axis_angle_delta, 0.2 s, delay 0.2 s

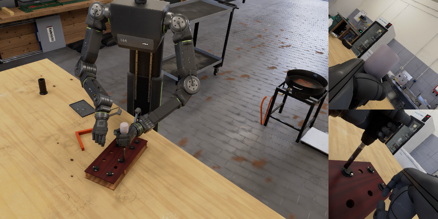R 579 -2 849, 25 6 -97, 93 26 26, 3, tips 15 29 90, 15 51 92, 6 37 62, -8 34 55, -18 33 50. L 629 60 961, 50 -86 7, -86 -50 -12, 0, tips 29 -53 86, 16 -30 59, 5 -29 59, -8 -25 55, -18 -25 53. Base. Camera 1541 431 1787, -81 -14 -57, -22 97 8

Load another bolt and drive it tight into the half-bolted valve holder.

right position: 0.0 0.0 0.0; gripper: 0.2; thumb: 0.0 0.0 0.0; index: 0.0 0.0 0.0; middle: 0.0 0.0 -0.1; ring: 0.0 0.0 0.0; little: 0.0 0.0 -0.1
left position: 0.0 0.0 0.0; rotation: 0.89 0.46 0.01 0.3; thumb: -0.1 -0.2 -0.1; index: 0.2 -0.9 -1.2; middle: 0.0 -0.9 -0.9; ring: -0.2 -1.0 -1.1; little: 0.0 -0.9 -1.6
base: 0.0 0.0 0.0
